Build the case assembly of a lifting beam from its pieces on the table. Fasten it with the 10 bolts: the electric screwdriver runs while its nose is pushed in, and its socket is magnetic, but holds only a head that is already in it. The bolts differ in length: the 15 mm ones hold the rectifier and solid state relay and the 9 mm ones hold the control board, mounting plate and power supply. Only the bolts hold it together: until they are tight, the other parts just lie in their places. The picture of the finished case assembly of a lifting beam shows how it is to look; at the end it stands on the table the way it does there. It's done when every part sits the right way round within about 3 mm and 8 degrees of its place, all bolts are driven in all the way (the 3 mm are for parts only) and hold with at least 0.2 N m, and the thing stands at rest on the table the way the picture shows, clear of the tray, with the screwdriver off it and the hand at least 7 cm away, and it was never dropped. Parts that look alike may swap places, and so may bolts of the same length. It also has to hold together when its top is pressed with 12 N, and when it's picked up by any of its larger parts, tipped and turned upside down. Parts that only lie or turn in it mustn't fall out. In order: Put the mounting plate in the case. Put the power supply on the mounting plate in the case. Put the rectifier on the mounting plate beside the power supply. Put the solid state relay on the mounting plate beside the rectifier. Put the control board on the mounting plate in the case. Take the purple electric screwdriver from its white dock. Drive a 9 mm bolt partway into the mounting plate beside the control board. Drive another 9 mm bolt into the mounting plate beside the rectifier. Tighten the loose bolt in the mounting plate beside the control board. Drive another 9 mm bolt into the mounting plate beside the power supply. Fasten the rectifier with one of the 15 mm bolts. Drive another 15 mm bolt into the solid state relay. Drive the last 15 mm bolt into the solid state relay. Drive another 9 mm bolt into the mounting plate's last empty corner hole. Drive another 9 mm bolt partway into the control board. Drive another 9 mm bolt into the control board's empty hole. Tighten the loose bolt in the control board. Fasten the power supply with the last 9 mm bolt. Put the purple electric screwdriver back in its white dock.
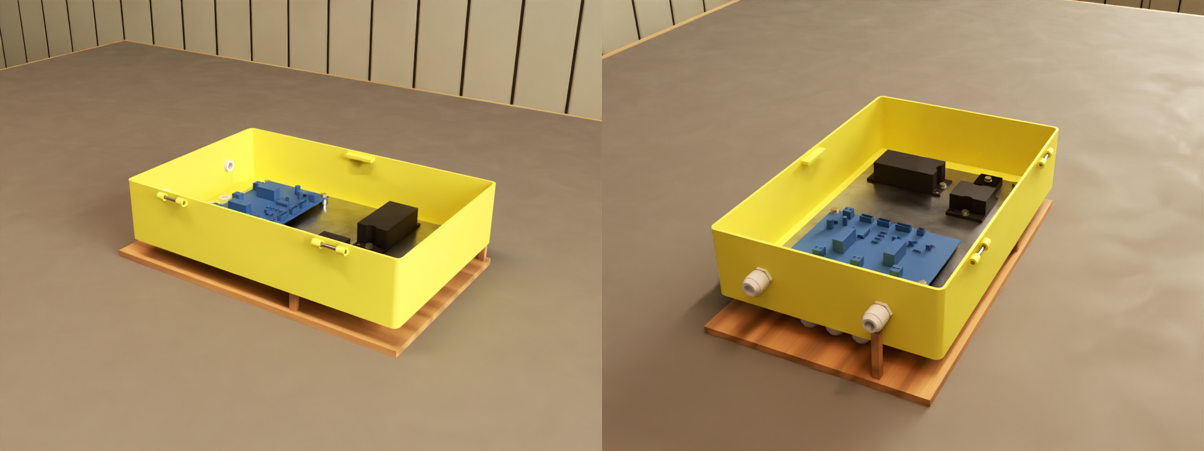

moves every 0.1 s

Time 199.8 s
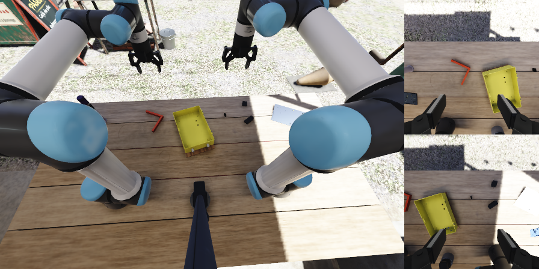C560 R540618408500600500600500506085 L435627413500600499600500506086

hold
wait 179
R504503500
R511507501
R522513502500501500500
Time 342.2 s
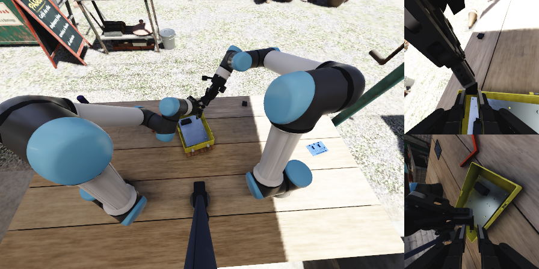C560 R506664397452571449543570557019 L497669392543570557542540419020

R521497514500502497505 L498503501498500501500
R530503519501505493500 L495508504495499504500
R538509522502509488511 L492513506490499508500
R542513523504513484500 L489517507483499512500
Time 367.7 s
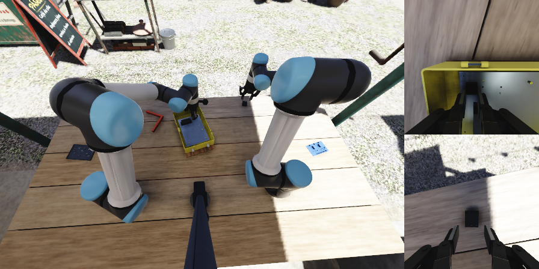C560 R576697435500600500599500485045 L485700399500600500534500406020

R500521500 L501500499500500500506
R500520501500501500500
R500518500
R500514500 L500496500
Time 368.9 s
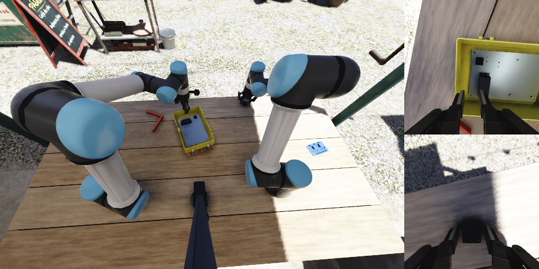C560 R576708435500600500599500484046 L471682399501600501543500410026

L449486505499487501500
L448488506499487501500
L448489506500488501500
L450490505500488501500
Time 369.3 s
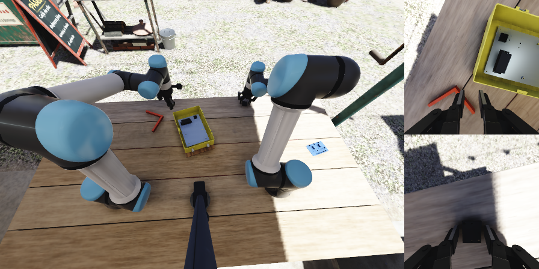C560 R576708435500600500599500484046 L449677401500600500559500419026

L453491505500489501500
L459492505499491500500
L470494504
L482496502500498501500
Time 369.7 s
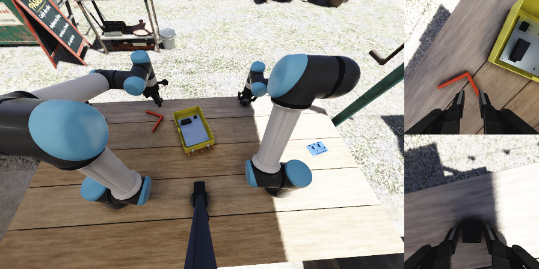C560 R576708435500600500599500484046 L433674403501600500568499426026

L493498501
hold
hold
L500500500
hold
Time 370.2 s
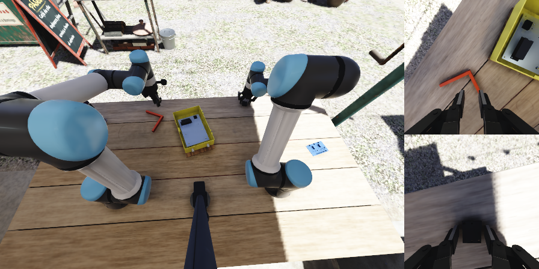C560 R576708435500600500599500484046 L432673403500600500568500427026

hold
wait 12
R500500500500500500460
R500500500500500500460
R500500500500500500460
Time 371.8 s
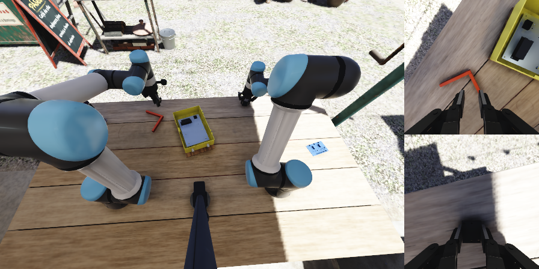C560 R576708435500600500599500484031 L432673403500600500568500427026

hold
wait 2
R500499500
R500496500
R500494500
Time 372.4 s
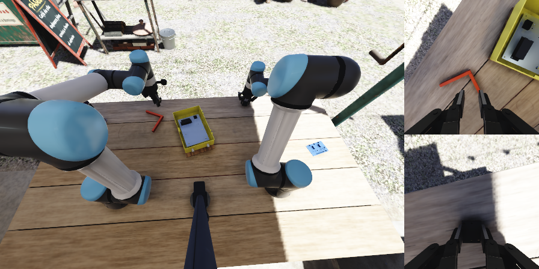C560 R576708435500600500599500484031 L432673403500600500568500427026

R500493500
R500494500
hold
R500499500
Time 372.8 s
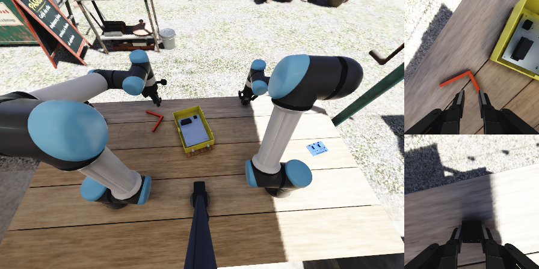C560 R576705435500600500599500484031 L432673403500600500568500427026

hold
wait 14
R500498500 L502500499
R500492500 L509498497501501500500
R498487498 L519494494504502499504
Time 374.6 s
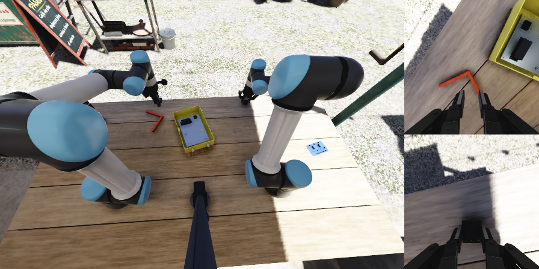C560 R576704435500600500599500484031 L434673403500600501568500426026

R492484494498500501500 L529491490511503498500
R486483489494502502500 L537490486519505496504
R479481485486504505500 L543488485525507493500
R475480482480506508500 L547487484528509491506
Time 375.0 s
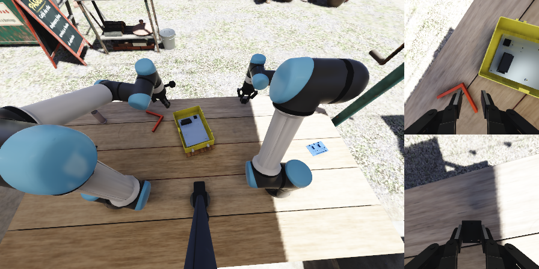C560 R570696431496599491598502481031 L449669398507597525563516424034

R475480481476508509500 L548487483529511489500
R477483482474510509500 L547487483528511487500
R478485483473510508500 L547486483528511485500
R478484484472510507500 L547486483527512484500
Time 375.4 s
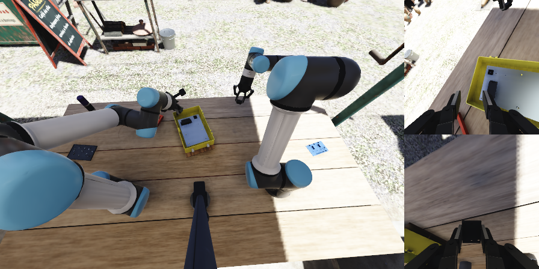C560 R560689423482589458594504467031 L470662391529575559556537426040

R478484484472510506500 L547486483526513483500
R478485484472511504500 L548485483525513482500
R478485484472511503500 L549485484524513482500
R478484484472511502500 L547488486520512483500
